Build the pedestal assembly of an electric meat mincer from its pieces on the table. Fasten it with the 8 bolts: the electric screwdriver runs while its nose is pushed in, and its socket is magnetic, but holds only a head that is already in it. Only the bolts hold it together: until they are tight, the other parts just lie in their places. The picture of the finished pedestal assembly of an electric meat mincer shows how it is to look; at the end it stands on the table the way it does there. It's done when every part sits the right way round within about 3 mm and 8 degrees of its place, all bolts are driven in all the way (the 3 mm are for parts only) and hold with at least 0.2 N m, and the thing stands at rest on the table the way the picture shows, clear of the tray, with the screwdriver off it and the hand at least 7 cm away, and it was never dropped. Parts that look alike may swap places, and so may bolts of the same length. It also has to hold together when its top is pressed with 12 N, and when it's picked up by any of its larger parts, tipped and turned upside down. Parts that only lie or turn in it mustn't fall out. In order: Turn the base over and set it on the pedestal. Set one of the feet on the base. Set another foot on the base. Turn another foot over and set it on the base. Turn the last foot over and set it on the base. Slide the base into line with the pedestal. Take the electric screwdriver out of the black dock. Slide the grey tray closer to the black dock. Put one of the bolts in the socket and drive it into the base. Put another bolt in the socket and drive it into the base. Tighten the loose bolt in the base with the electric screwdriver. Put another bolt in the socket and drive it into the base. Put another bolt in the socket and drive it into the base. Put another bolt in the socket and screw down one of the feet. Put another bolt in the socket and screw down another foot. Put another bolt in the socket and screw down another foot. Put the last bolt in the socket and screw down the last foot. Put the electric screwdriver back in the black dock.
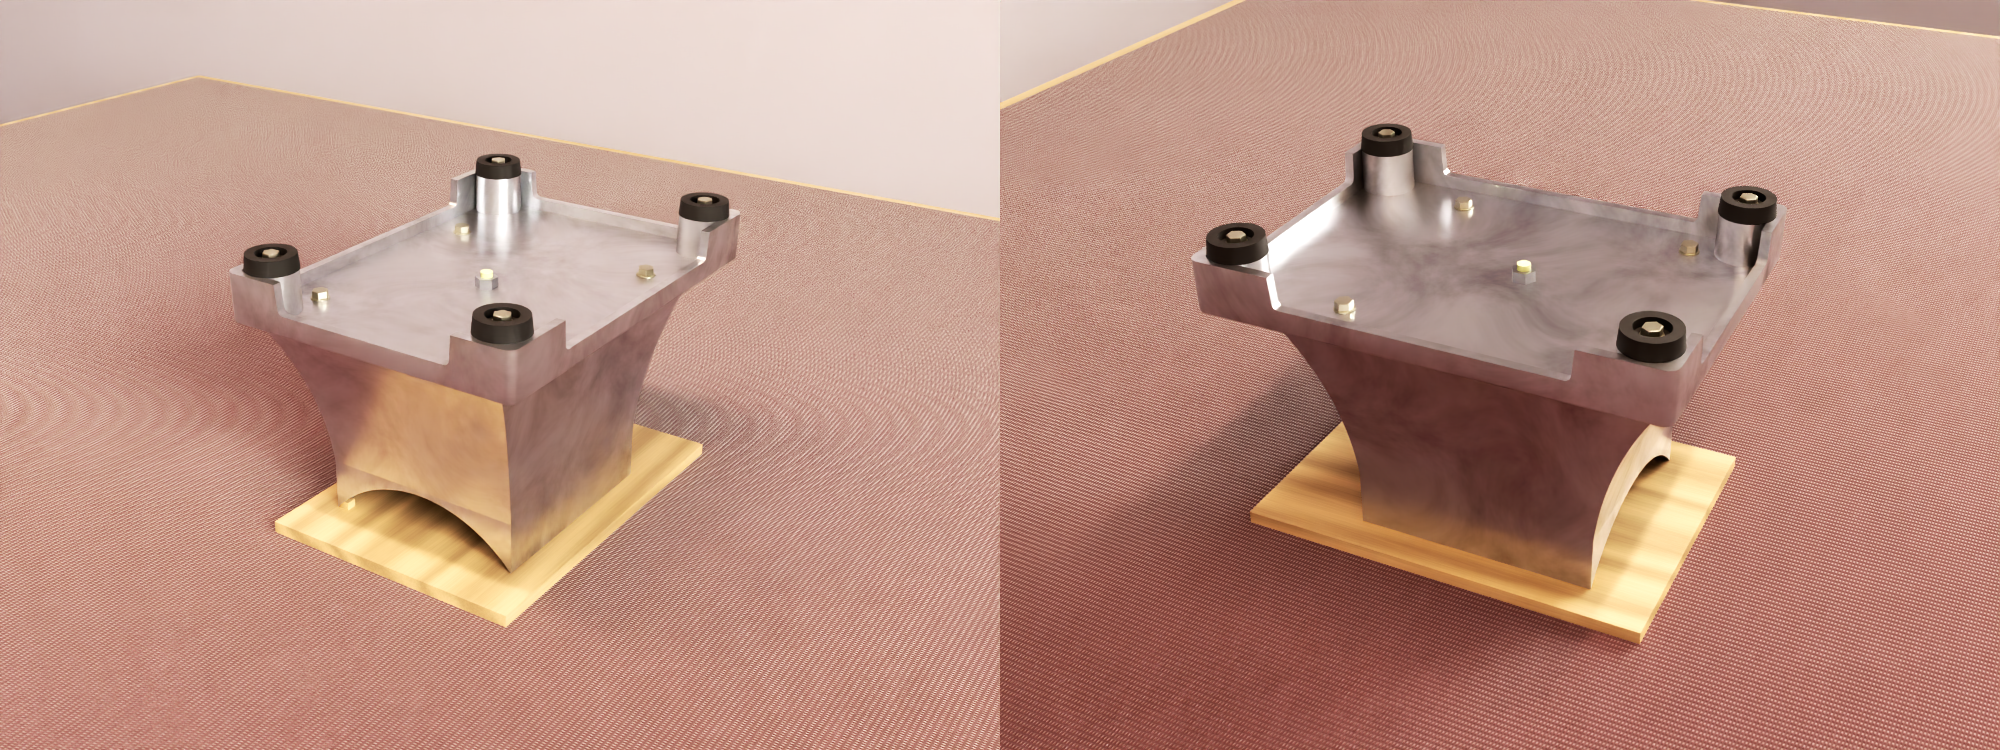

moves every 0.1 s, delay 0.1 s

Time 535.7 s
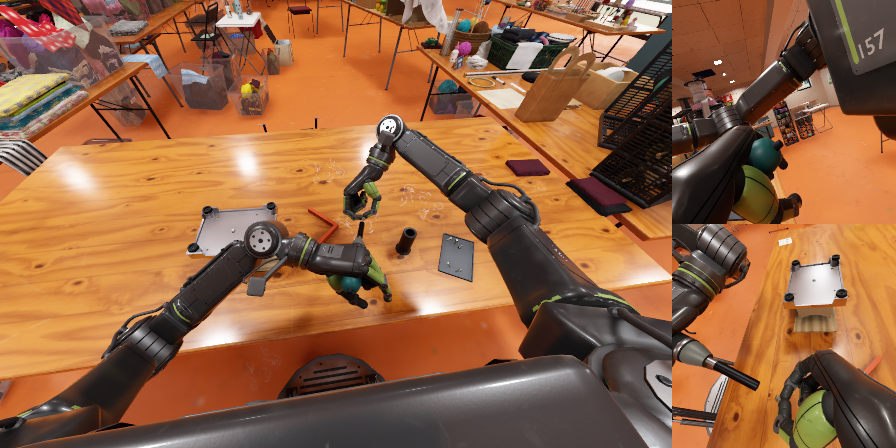C552 R516611341521570432405530502000t517541606i519554608m507545562r490543556l478541551e574579315 L516601287558572461421561496019t515477624i515429625m506456574r490463571l478467568e414613268 E492552

Lt500500501
hold
Lt500500501m501500498
hold
hold
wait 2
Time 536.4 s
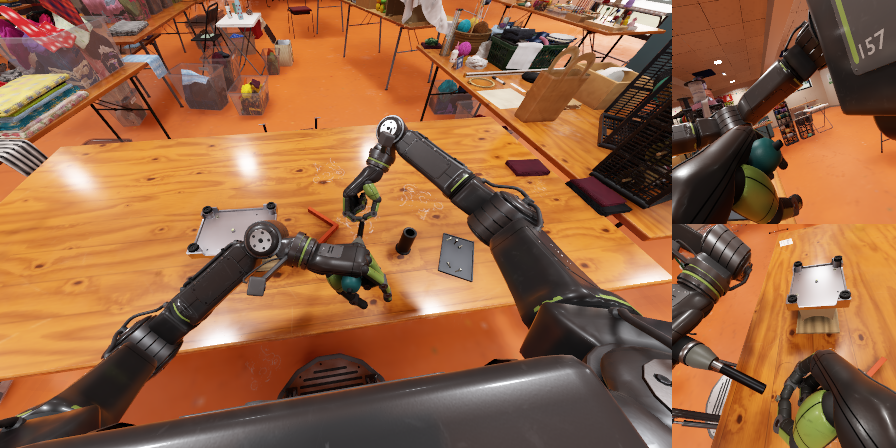C552 R516610339521570432405530502000t517541606i519554608m507545562r490543556l478541551e575580315 L516601287558572461421561496020t515478625i515429625m507456574r490463571l479467568e414613268 E492552

Lt500500499m500500499
hold
Lm499499499
hold
hold
Lm500500498
Ll499492484
Lt500499500
Rt504511494
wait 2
Ri502489492 Ll500492484
Lt500500501
